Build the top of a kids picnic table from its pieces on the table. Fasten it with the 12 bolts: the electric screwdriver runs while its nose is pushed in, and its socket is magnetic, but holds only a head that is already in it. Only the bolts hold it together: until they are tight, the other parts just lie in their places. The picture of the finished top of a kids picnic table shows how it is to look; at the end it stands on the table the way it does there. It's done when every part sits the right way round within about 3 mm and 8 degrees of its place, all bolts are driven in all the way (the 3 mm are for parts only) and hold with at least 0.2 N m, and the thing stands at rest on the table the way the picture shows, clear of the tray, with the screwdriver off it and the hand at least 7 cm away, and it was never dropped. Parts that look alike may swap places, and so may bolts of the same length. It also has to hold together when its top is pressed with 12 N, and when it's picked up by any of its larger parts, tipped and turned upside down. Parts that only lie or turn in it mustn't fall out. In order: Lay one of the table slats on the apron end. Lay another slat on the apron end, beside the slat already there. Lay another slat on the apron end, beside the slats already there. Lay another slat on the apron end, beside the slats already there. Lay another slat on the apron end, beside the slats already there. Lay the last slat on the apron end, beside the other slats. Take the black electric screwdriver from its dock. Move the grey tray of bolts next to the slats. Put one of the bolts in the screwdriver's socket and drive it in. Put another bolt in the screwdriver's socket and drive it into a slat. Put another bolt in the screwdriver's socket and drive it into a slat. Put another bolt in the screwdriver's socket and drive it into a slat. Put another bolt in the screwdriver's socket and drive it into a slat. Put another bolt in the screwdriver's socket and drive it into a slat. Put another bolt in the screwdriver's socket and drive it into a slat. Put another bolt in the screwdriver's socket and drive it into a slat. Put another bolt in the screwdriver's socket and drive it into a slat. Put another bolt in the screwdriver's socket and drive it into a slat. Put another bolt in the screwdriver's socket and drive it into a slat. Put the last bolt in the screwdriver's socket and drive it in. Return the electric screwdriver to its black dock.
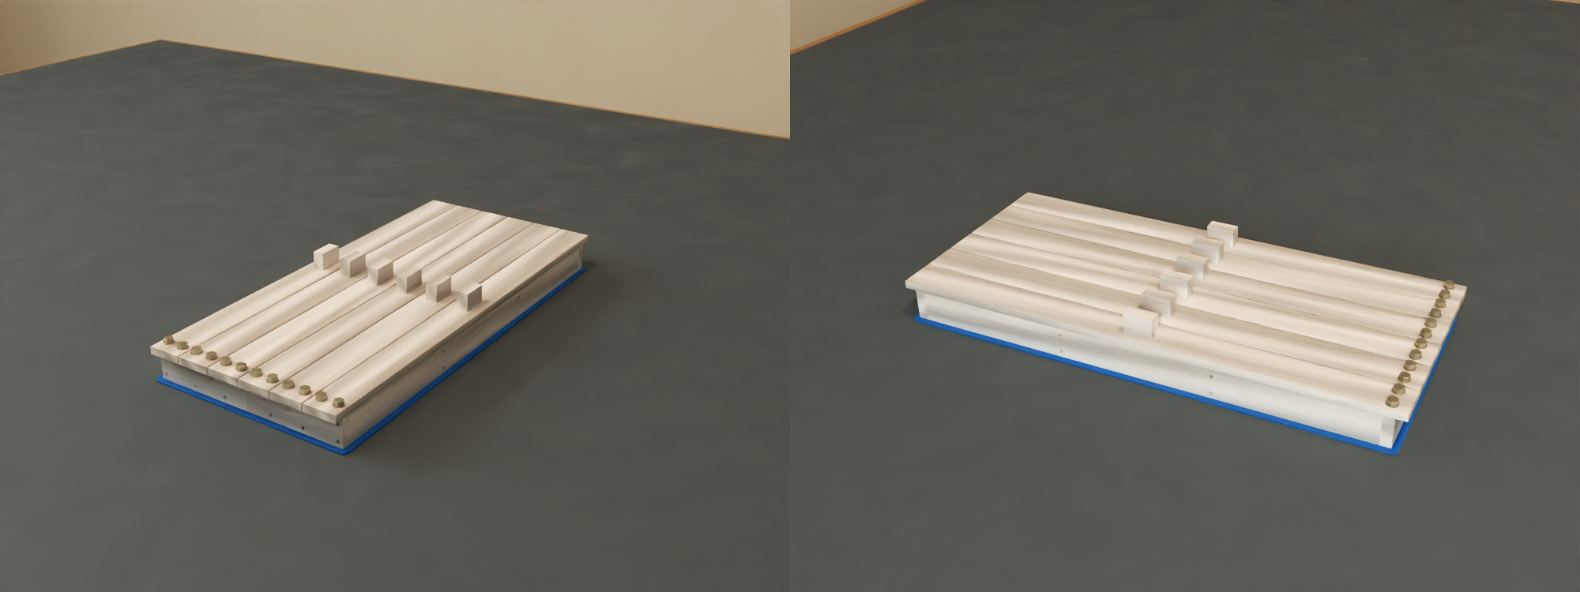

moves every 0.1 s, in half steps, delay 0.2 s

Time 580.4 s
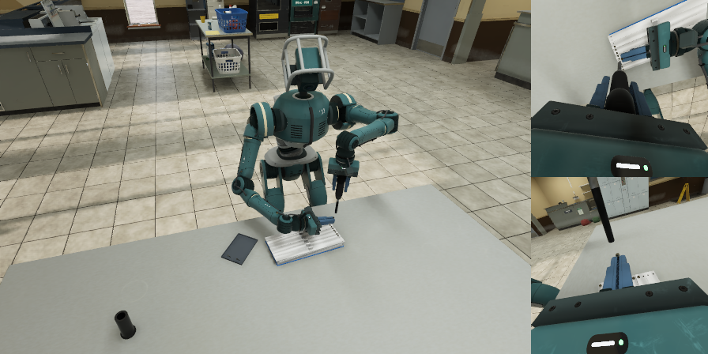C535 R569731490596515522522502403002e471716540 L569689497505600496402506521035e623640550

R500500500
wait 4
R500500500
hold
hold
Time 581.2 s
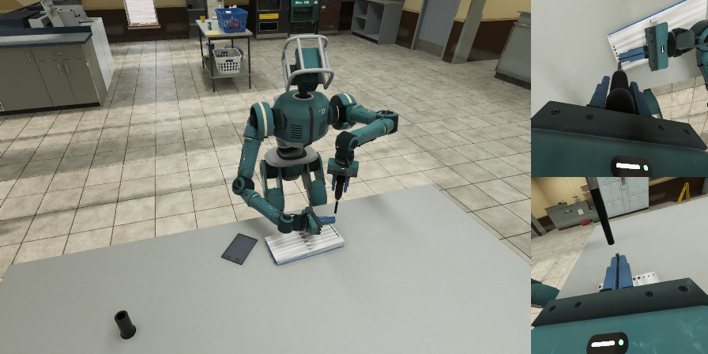C535 R570731490596515522522502403002e471716540 L569689497505600496402506521035e623640550

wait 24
L500500500
L499504499
L497512494
L497516492
L498518493
L500514497
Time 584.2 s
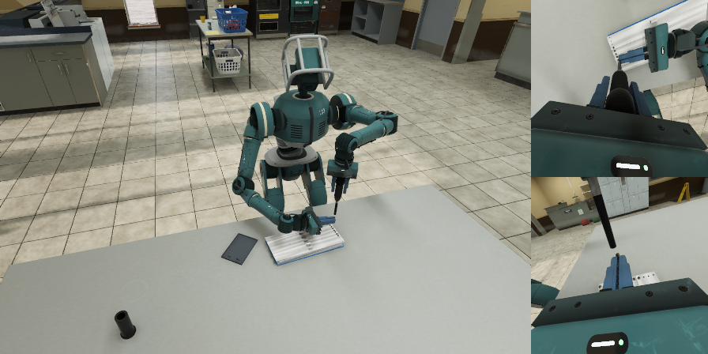C535 R570731490596515522522502403002e471716540 L569691496505600496402506521035e623641549

L500512500
L499512501
L500512503
L500514503
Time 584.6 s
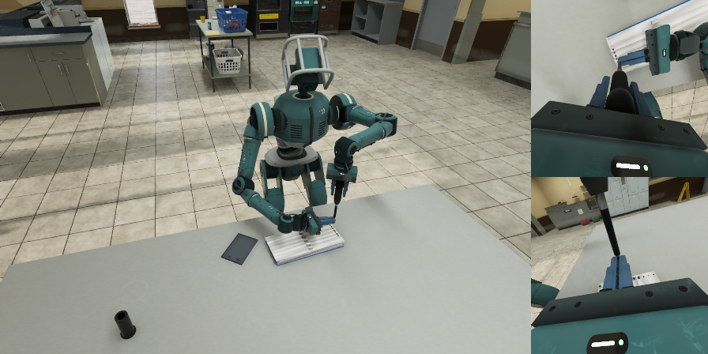C535 R570731490596516522522502403002e471716540 L568694496505600496402506521035e622642549

L500514503
L499514501
L500510500
L500502500
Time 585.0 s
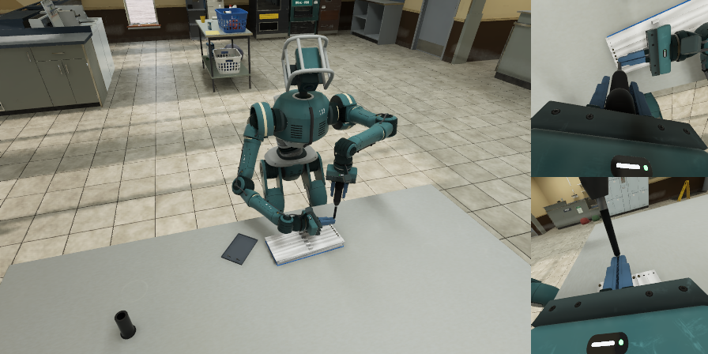C535 R570732490596516522522502403002e471716540 L568696496505600495402506521035e622643549

L500496500
L500494500
L500496500
hold
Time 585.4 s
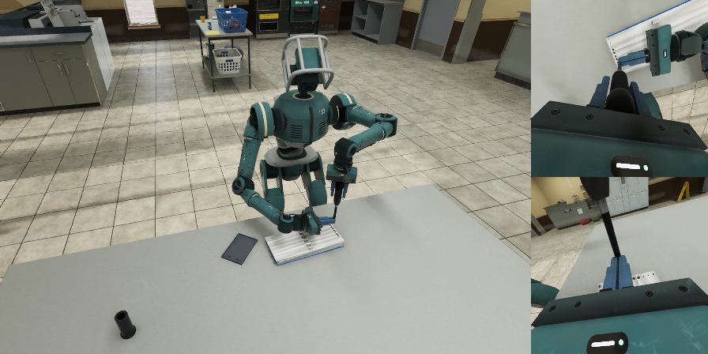C535 R570731490596516522522502403002e471716540 L568695496505600496402506521035e622643549

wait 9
R500498500
R500498500499498499514
R500498500500498500507
R500500500500500500500
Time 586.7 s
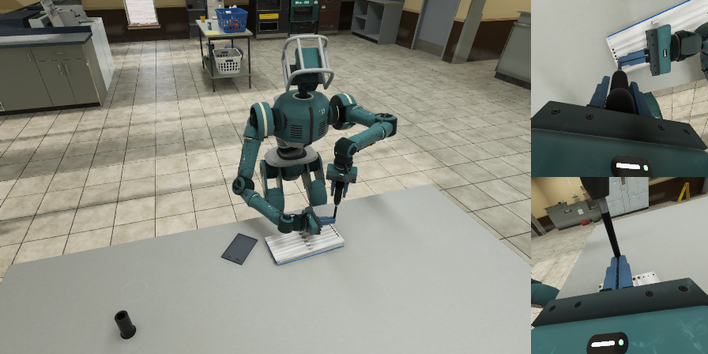C535 R570731490596515523523502403002e471716540 L568695496505600496402506521035e622643549

hold
L499496501
L499492501
L500486500
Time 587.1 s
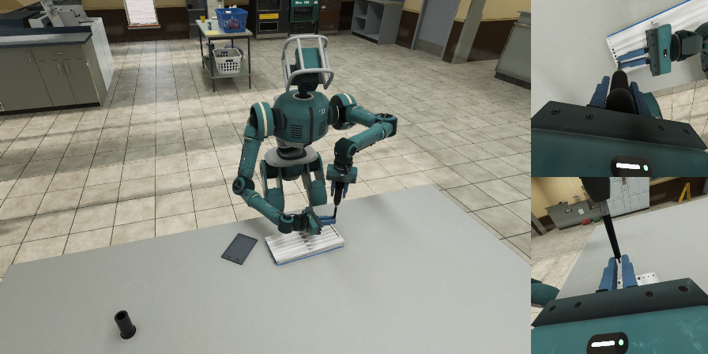C535 R570731490596515523523501403010e471716540 L568695496505600496402506521035e622643549

R496502499 L501482499
R491500497 L503482497
R479500493 L507492490
R466500490 L514508480
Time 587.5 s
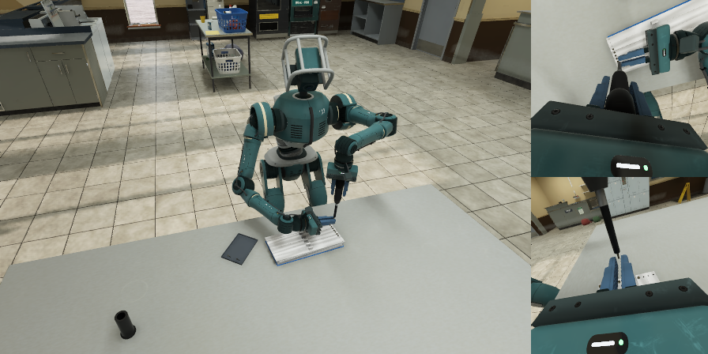C535 R569731490596515523523502403008e471716540 L569693495505600496402506521035e622642549

R457502484499500507500 L522528471
R457506479496500516492 L525544465
R464510474491500530500 L523550470
R472516468486500544500 L518548478
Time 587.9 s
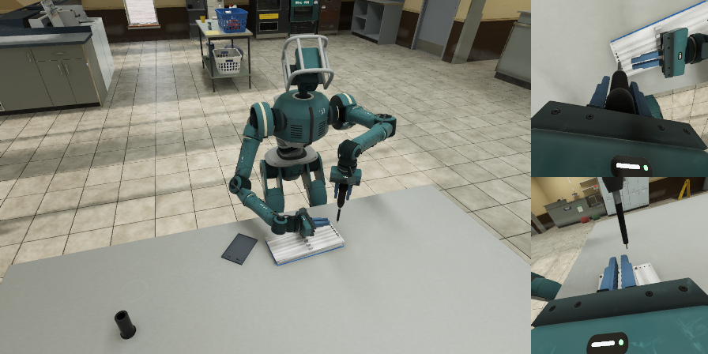C535 R562731487596519523523502403008e467714539 L572696491505600496402506521035e621643548

R478518465483500556500 L511538488
R478520462483500561500 L504526496
R478524465483500558500 L500512500
R479528467484500554500
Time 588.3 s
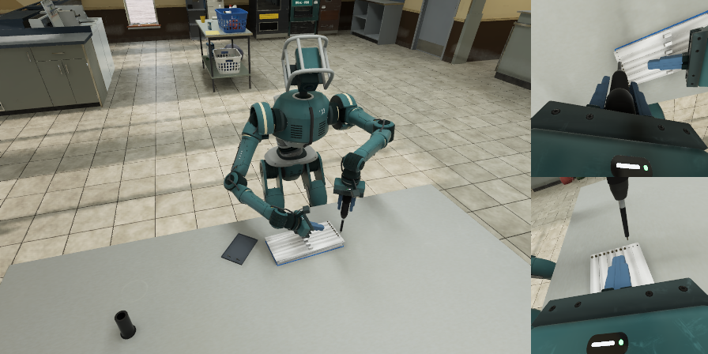C535 R555734480584551519523499403000e463705533 L575706487505600496402506521035e620649547

R484530474487500543500
R488530481491500530500
R493528490495500517500
R497522497
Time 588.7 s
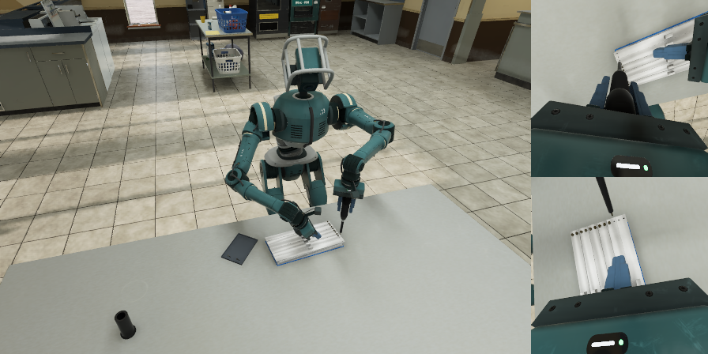C535 R549739473561579512523497403000e466696524 L575707487505600496402506521035e621650547

R500514500
hold
hold
hold
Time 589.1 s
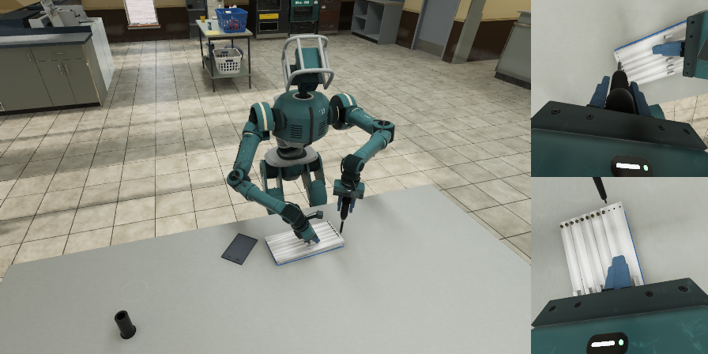C535 R549743472557582511523497403000e468695524 L575707487505600496402506521035e621650547

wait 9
L500502500
L500506500
L500514500
L500518500
L500518500
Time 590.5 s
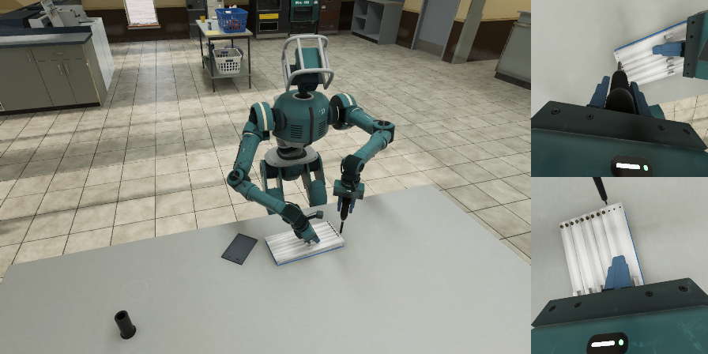C535 R549742472557582511523497403000e468696524 L575708487505600496402506521035e621650547

L500514500
L500510500
L500506500
L500502500
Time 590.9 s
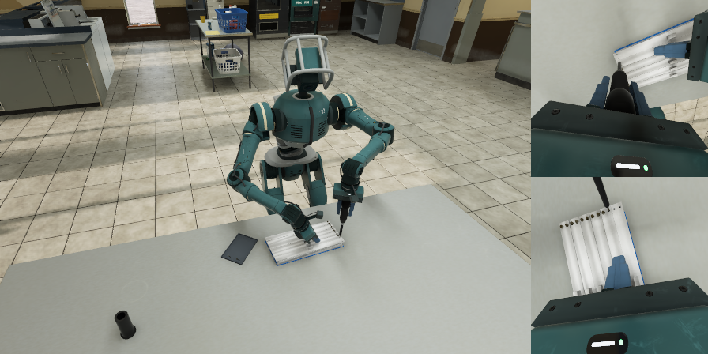C535 R549742472557582511523497403000e468696524 L575712487505600496402506521035e621652547

hold
hold
hold
hold
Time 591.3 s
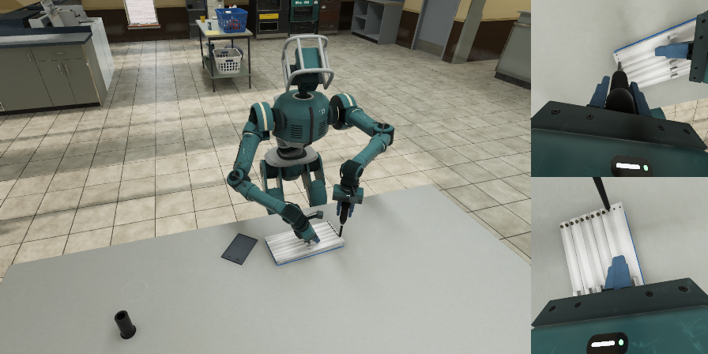C535 R549742472557582511523497403000e468696524 L575713487505600496402506521035e621653547

hold
hold
L500500500
L500502500
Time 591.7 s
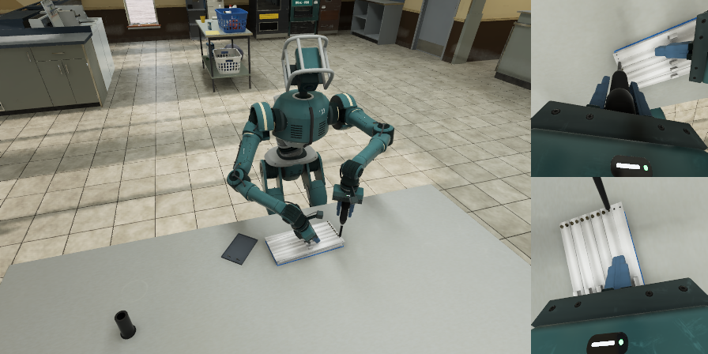C535 R549742472557582511523497403000e468696524 L575713487505600496402506521035e621653547

L500506500
L500510500
L500510503
L500514503
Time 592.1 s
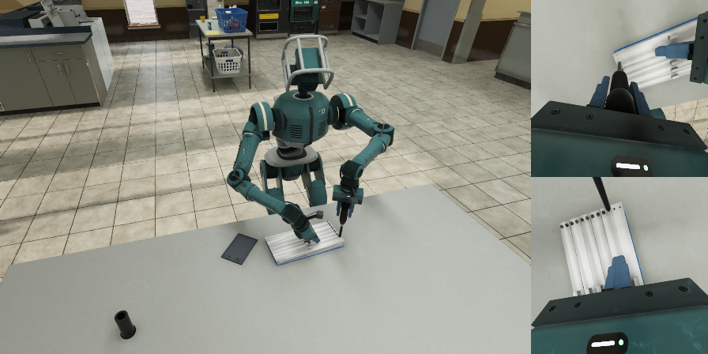C535 R549742472557582511523497403000e468696524 L575713487505600496402506521035e621653547

L501516501
L501514501
R500502500 L501514501
R499504501
